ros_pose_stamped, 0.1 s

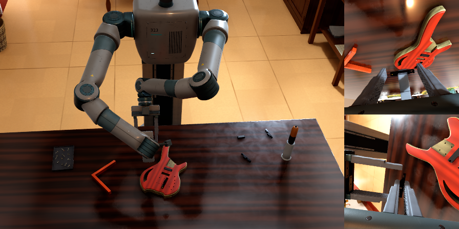R 512 -111 122, -70 -1 -71, 71 1 -70, 11. L 487 -112 120, 71 0 -71, -1 100 0, 77. Base. Camera 1805 -134 1547, -72 7 -69, 8 100 3
right_pose: {position: {x: 0.5116, y: -0.1109, z: 0.1216}, orientation: {x: -0.649, y: -0.658, z: 0.270, w: 0.269}}
right_gripper: {position: 0.0108}
left_pose: {position: {x: 0.4871, y: -0.1124, z: 0.1200}, orientation: {x: -0.003, y: 0.924, z: 0.001, w: 0.382}}
left_gripper: {position: 0.0766}
base: {forward: 0.0000, left: 0.0000, turn_left: 0.000}

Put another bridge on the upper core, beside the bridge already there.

right_pose: {position: {x: 0.5117, y: -0.1109, z: 0.1215}, orientation: {x: -0.649, y: -0.658, z: 0.270, w: 0.269}}
right_gripper: {position: 0.0000}
left_pose: {position: {x: 0.4909, y: -0.1117, z: 0.1160}, orientation: {x: -0.003, y: 0.924, z: 0.001, w: 0.381}}
base: {forward: 0.0000, left: -0.0001, turn_left: 0.000}
